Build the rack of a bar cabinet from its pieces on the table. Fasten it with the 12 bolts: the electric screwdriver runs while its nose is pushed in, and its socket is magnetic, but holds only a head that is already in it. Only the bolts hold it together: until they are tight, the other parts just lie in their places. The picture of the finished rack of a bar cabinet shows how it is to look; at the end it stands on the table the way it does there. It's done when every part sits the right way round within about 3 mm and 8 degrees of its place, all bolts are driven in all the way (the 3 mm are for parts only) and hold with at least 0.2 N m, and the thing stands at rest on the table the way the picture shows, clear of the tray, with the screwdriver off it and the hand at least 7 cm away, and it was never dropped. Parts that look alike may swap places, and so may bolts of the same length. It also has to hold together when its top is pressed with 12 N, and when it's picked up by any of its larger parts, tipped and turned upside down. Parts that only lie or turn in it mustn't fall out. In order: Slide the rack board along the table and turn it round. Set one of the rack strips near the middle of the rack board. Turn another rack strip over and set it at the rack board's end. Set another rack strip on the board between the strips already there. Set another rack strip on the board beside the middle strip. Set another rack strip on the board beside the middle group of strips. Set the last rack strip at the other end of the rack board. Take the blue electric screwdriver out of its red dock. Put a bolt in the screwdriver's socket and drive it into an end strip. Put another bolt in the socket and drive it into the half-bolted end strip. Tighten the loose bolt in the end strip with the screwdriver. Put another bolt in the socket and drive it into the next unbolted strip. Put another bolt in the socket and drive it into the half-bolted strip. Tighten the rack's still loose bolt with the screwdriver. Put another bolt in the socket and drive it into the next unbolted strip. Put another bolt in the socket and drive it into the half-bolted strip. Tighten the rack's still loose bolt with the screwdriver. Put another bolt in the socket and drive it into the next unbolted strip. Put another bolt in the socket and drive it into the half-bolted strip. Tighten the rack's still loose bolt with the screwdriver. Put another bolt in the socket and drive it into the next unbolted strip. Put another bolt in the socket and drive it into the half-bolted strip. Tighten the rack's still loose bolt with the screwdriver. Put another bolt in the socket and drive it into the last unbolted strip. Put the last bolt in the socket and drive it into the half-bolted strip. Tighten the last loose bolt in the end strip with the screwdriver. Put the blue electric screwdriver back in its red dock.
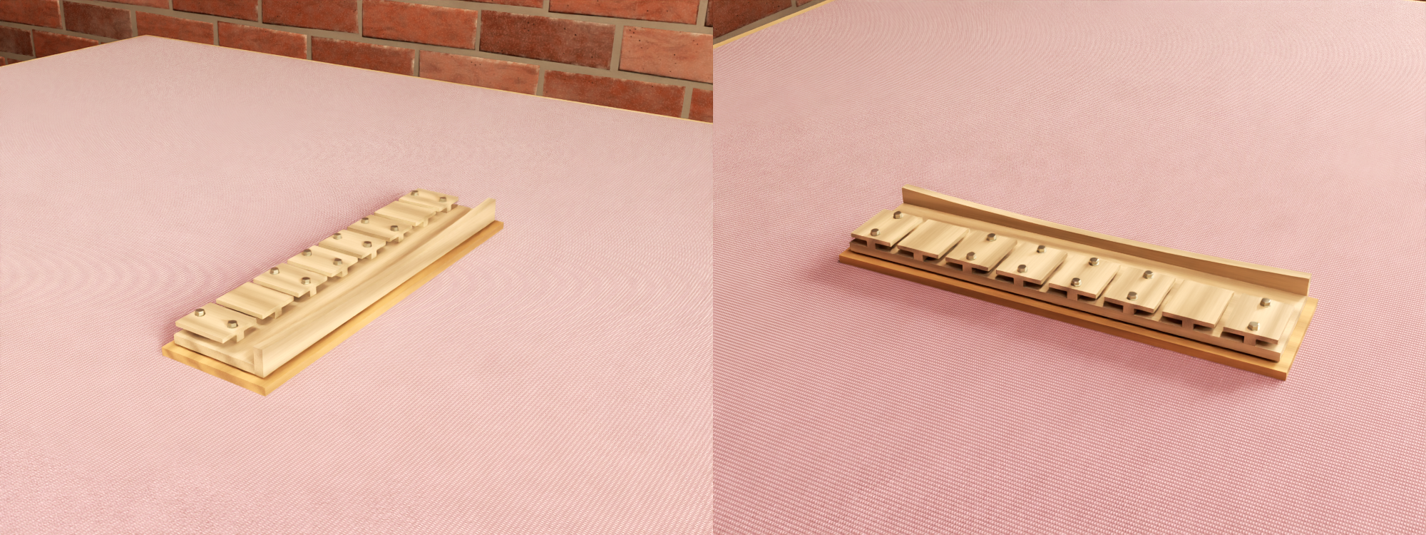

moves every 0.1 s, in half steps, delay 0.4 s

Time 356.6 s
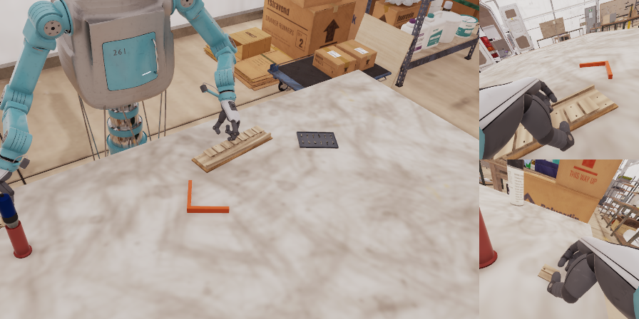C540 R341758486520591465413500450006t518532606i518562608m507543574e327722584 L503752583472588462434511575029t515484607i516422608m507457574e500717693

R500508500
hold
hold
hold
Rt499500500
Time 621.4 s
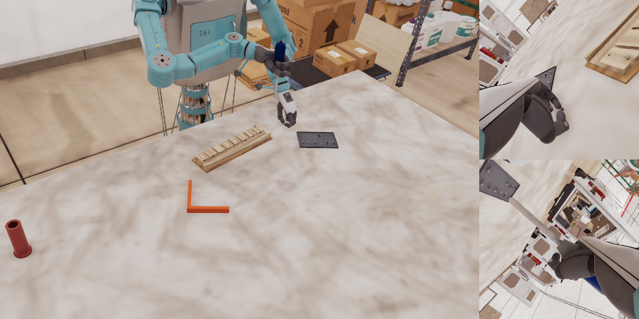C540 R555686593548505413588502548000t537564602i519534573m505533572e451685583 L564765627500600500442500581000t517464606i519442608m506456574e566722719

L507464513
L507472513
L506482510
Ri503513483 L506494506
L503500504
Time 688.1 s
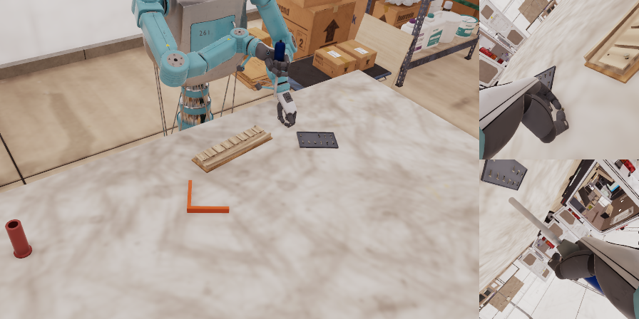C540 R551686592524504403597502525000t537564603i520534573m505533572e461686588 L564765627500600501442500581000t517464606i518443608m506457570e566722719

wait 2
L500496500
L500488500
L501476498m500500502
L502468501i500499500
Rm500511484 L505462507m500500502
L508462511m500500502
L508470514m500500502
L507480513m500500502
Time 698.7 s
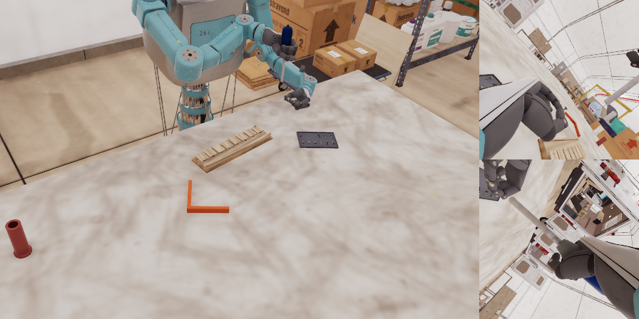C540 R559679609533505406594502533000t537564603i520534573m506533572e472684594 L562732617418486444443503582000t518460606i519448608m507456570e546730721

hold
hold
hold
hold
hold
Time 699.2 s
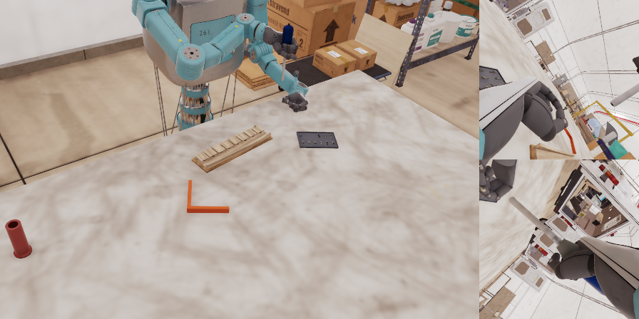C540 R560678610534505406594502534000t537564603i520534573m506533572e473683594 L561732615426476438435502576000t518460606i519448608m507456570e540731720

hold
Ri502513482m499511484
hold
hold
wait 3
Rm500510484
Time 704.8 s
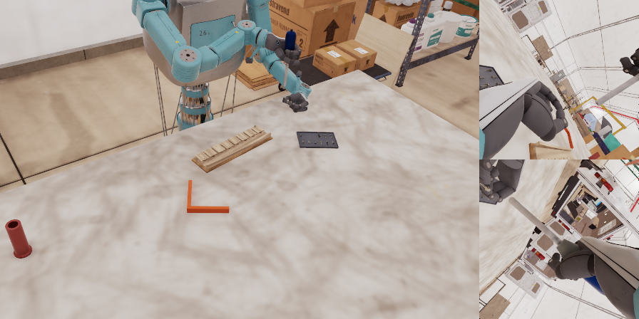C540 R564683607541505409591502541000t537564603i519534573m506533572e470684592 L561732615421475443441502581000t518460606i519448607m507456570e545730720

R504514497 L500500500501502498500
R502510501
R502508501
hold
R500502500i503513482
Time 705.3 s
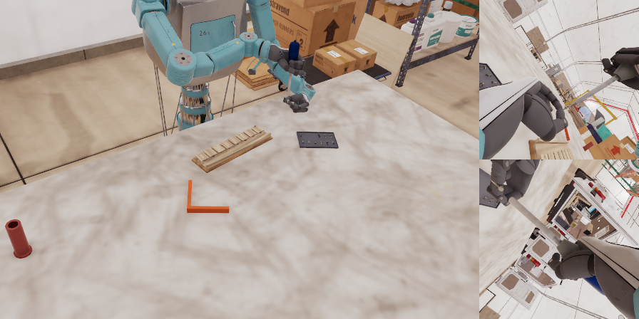C540 R568690603548505413587502549000t537564603i519534573m506533572e466686591 L561732616417475450448502585000t518460606i519448607m507456570e549730718

hold
hold
hold
hold
Rm500511484
hold
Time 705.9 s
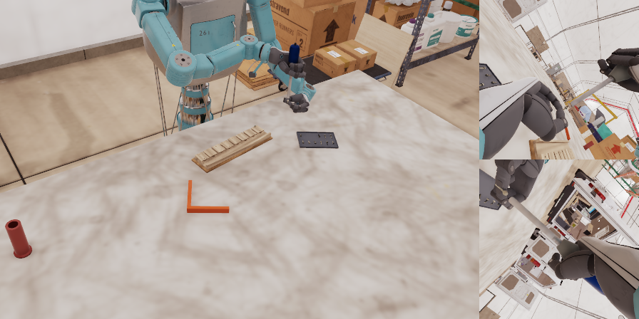C540 R569692603549505413587502549000t537564603i519534573m505533572e466687591 L561732616417476450448502585000t518460606i519448607m507456570e549729718

hold
hold
hold
hold
hold
hold
Rm499511484
hold
hold
hold
hold
hold
Rm500511484
hold
hold
hold
Rm501511484
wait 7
Li500501500
Rm500511484
hold
hold
hold
hold
hold
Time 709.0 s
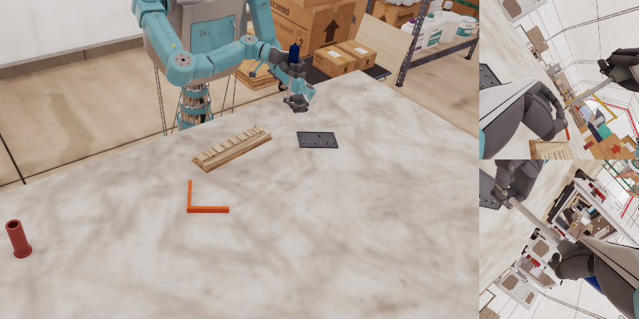C540 R569692603549505413587502549000t537564603i520534573m506533572e466687591 L561732616417476450448502585000t518460606i519448608m507456570e549729718

hold
hold
Rm499511484
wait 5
Rm500511484
hold
Li500501499
hold
Ri502513482m501511484
hold
hold
hold
hold
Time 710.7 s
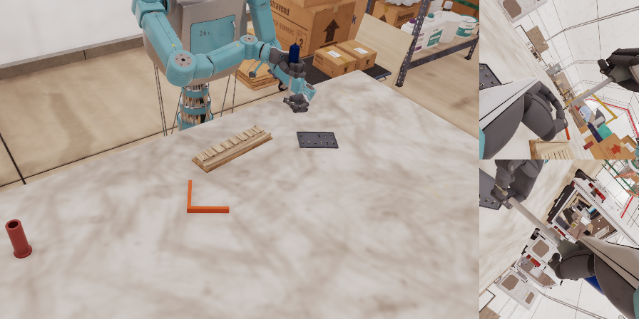C540 R569692603549505413587502549000t537564603i519534573m505533572e466687591 L561732616417476450448502585000t518460606i519448608m507456570e549729718

hold
hold
hold
hold
hold
Rm500511484
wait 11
L497498501499494502500
L497494501499484502500e481504517
L498492499500482500500
Ri503513483m499511484 L498490499500488500500
L498492499500494500500e497502510
hold
L500496500
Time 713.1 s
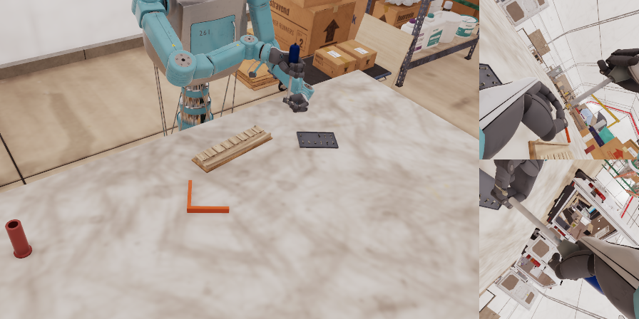C540 R569692603549505413587502549000t537564603i519534573m506533572e466687591 L561732615420475446444502583000t518460606i519448608m507456570e547730720

L500496500
Rm500511484 L500496500
hold
L501498503
L500498500
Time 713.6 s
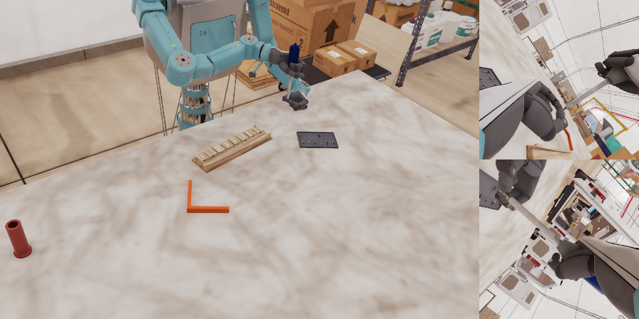C540 R569692603549505413587502549000t537564603i519534573m505533572e466687591 L561730615423476441439502579000t518460606i519448608m507456570e546730722

Rm501511484 L500496500
hold
hold
hold
hold
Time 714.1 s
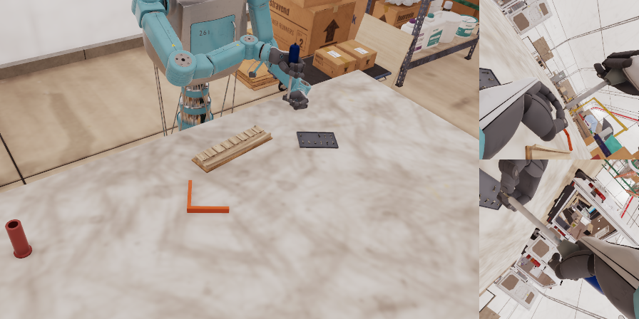C540 R569692603549505413587502549000t537564603i519534573m505533572e466687591 L561729615423476441439502579000t518460606i519448608m507456570e546730722

L500502500
L500506500
L498510499e504498500
L498512499
L500510500
Rm500511484 L500508500
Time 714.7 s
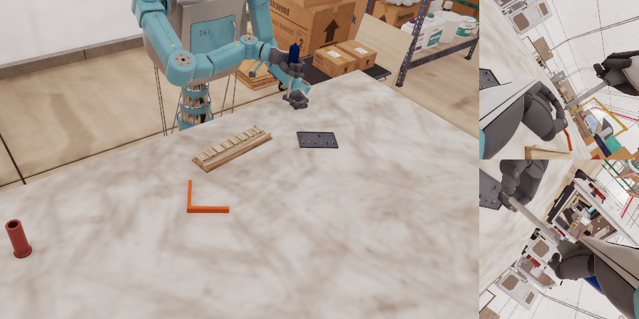C540 R569692603549505413587503549000t537564603i520534573m506533572e466687591 L561729615423476441439502579000t518460606i519448608m507456570e546730722

L500506500
L500504500
hold
hold
hold
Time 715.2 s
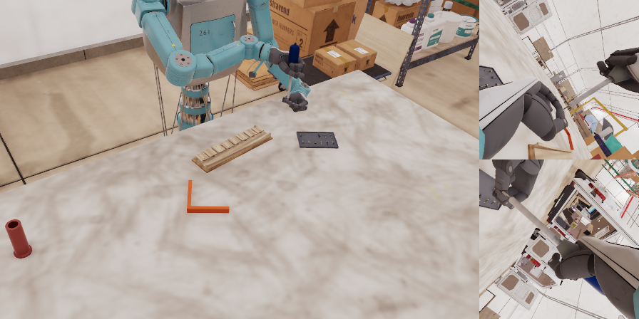C540 R569692603549505413587502549000t537564603i520534573m506533572e466687591 L561732615423476441439502579000t518460606i519448607m507456570e547730722

Ri502512482m499511484
hold
hold
hold
hold
hold
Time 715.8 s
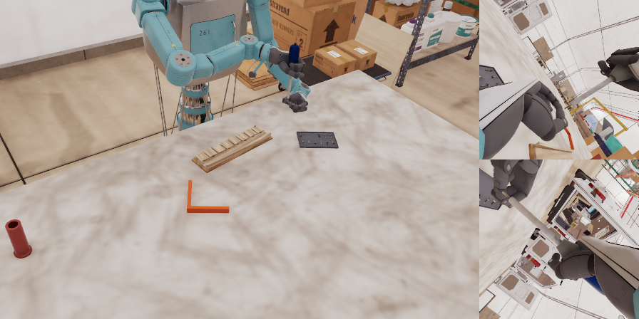C540 R569692603549505413587502549000t537564603i519534573m505533572e466687591 L561732615423476441439502579000t518460606i519448607m507456570e546730721

hold
Rm501511484
hold
hold
hold
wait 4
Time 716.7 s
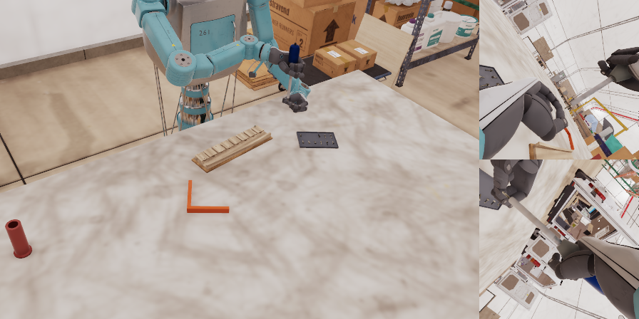C540 R569692603549505413587502549000t537564603i519534573m506533572e466687591 L561732615423476441439502579000t518460606i519448607m507456570e546730721

hold
hold
hold
hold
Ri503513483
hold
hold
Rm500511484
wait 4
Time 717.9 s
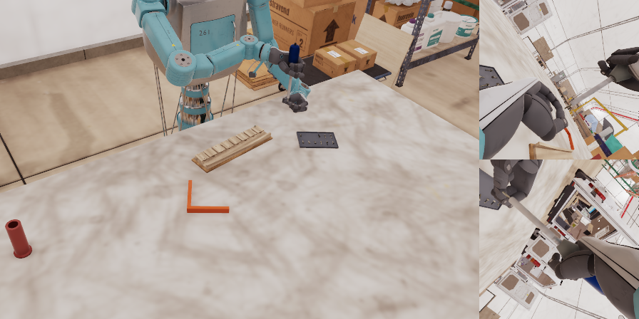C540 R569692603549505413587502549000t537564603i520534573m506533572e466687591 L561732615423476441439502579000t518460606i519448607m507456570e546730721

hold
hold
hold
hold
Rm499511484
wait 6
Rm500511484
hold
hold
hold
Rm501511484
hold
hold
hold
hold
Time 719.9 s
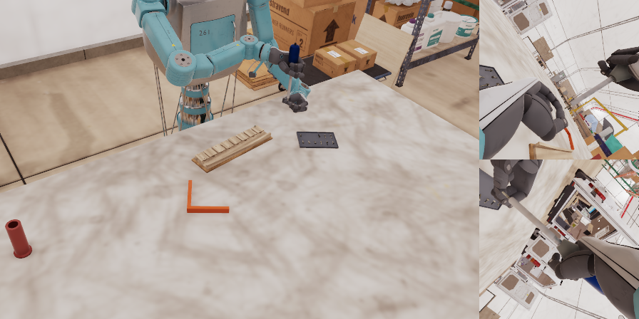C540 R569692603549505413587502549000t537564603i520534573m505533572e466687591 L561732615423476441439502579000t518460606i519448607m507456570e546730721

hold
hold
hold
hold
Ri502513482m500511484
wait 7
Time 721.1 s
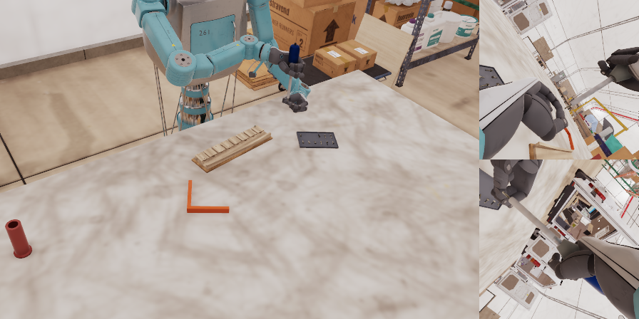C540 R569692603549505413587502549000t537564603i519534573m506533572e466687591 L561732615423476441439502579000t518460606i519448607m507456570e546730721

Rm499511484
hold
hold
hold
hold
Rm500510484
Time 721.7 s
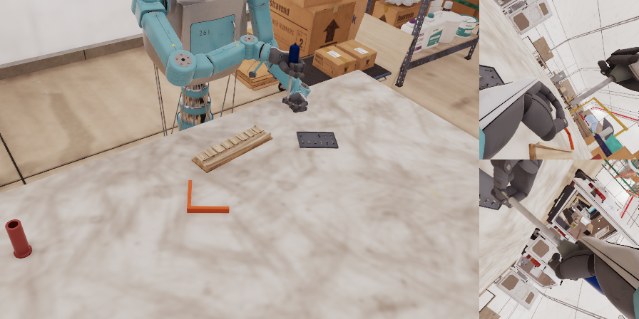C540 R569692603549505413587502549000t537564603i519534573m505533572e466687591 L561732615423476441439502579000t518460606i519448607m507456570e546730721

hold
hold
Rm501511484
hold
hold
hold
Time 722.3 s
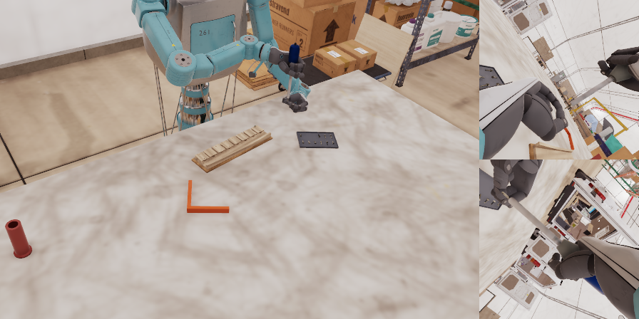C540 R569692603549505413587502549000t537564603i519534573m505533572e466687591 L561732615423476441439502579000t518460606i519448607m507456570e546730721

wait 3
L502502501t500498499i500502499
R498498499 L504504505t501493496i501506497m500500499
R495496497 L507504508t501488492i502511493m500500498
R492494493i503513482 L514508512500502496500t502485490i503513491m500500497
R490494492 L523508513501506487500t502485491
R487498490 L531506510503514474500t501490493i501508494m499500500
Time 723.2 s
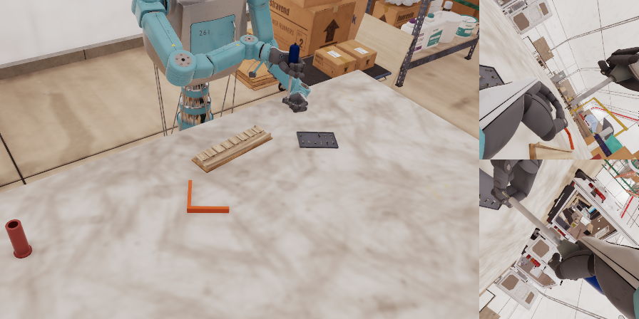C540 R569692603549505413587502549000t537564603i519534573m506533572e466687591 L561732615423476441439502579000t518460606i519448607m507456570e547730721

R481502489502504501500 L530506508505522462500t500498498i500499499m500501503
R473510487502508501500e485506494 L528500499508530449500t500505500i499493501m500500506
R464518487500512500500m500511484 L524496493511534440500i498493501m500500506
R459524487500516500500 L524494490515536433500t500505501
R457528487500518500500 L522494489518534430500
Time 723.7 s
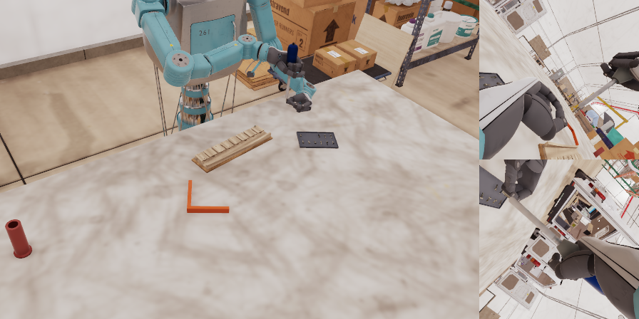C540 R566691601549505413587502549000t537564603i519534573m506533572e464687590 L565734618418484445443507582000t518459606i520449607m506456567e552728721

R456530489502518501500e482520504 L522494489524528431500
R457530487502518501500 L520496488528522433500
R459530487500516500500 L520498488532512433500
R466534488500512500500 L520500488535502433500
R473534492502508501500 L519504490534488434500
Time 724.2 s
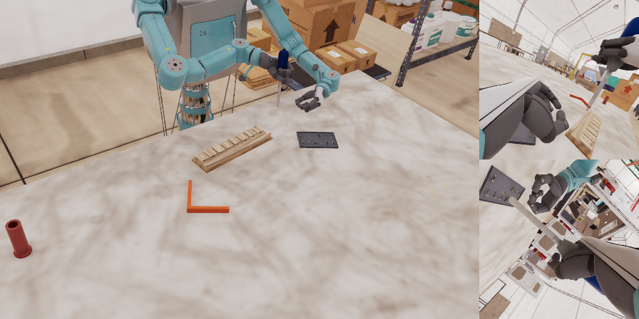C540 R557696598538504408592503539000t537564603i520534573m506533572e459691589 L571736617411537473478519596000t518464606i519442608m506456574e574717714

R477536492m499511484 L518510492532474438500
R481536494 L520514493527460444500
R482536495e483510502 L520516493521450450500
R487534495 L520520493513440459500
R490528497 L517524494509432466500
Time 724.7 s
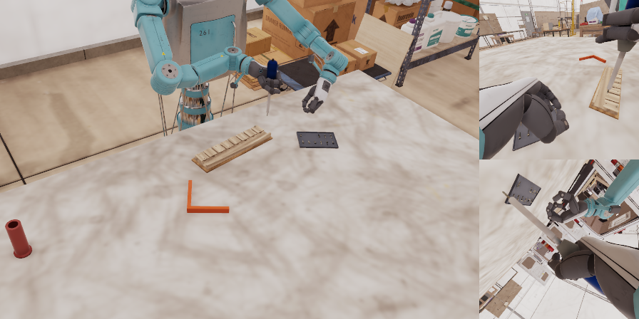C540 R546705594527505404596503527000t537564603i520534573m506533572e453697591 L578738616448586499491495599000t518464606i519442608m506456574e588704710

R494522499 L518526496506426476500
R495516497m500511484 L519524495504424484500
R497512498 L518524496505422491500
R497508501 L517522498505420496500e460514441
R499506502 L517520498504420497500
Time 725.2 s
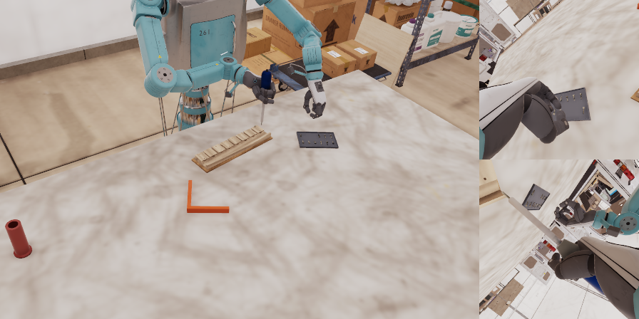C540 R542715593527505404596503527000t537564603i519534573m505533572e448700591 L585744614487599502442490581000t518464606i519442608m506456574e586704705

R500504500m501511484 L515520497502420497500
R500504500 L513520498503424495500
R498504499 L510518499503430495500
L507514499503442495500
L504510500502456497500
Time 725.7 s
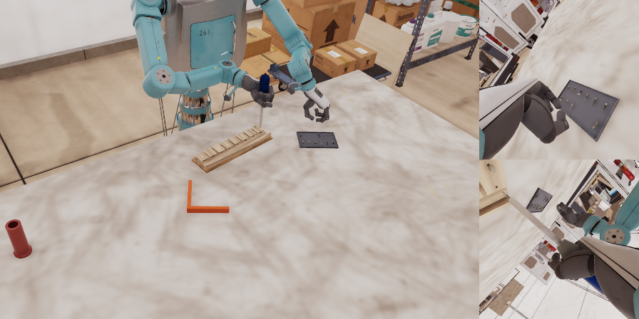C540 R541718593527505404596503527000t537564603i519534573m505533572e447701592 L590749613495600500403495523000t518464606i519442608m506456574e576709692

L503506499501474498500
L500504500503488499500
Rm500511484
R500498500501500498500 L500500500500500500500
hold
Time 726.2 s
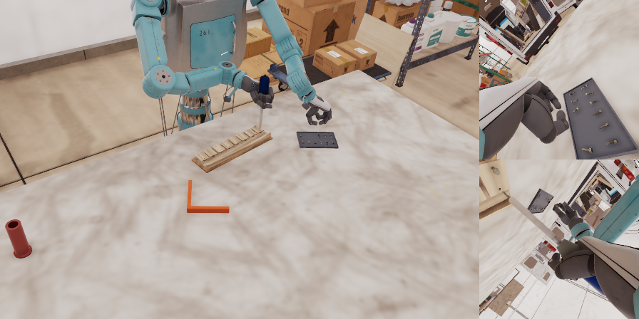C540 R541719593527505404596503527000t537564603i520534573m506533572e447702592 L593753612499600499406499466000t518464606i519442608m506456574e565708677

hold
hold
hold
hold
hold
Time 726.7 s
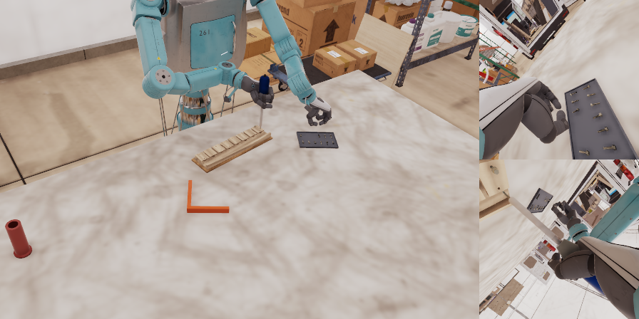C540 R541719593527504404596502527000t537564603i520534573m506533572e447702592 L593753612500600500408500461000t518464606i519442608m506456574e564707675

hold
Rm499511484
hold
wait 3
Rm500511484
Ri502513483
